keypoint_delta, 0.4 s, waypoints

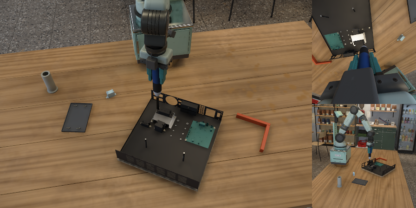R -11 659 675, 0 100 1, -92 0 39, 33. Camera 892, -2 76 64, 100 2 0

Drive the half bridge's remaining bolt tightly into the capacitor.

R502502499469500513529500487
